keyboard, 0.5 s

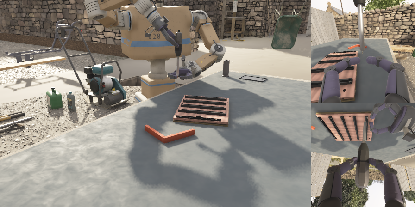R 98 164 1306, 65 72 -23, 31 2 95, 22, tips 0 -20 146, 0 19 144. L 107 325 1320, -31 0 -95, -95 0 31, 12, tips 0 15 130, 0 -14 130. Base. Camera 1196, 0 33 95, 100 0 0

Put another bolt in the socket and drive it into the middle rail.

R> d13 f27 s79 e15 x15 L> x1
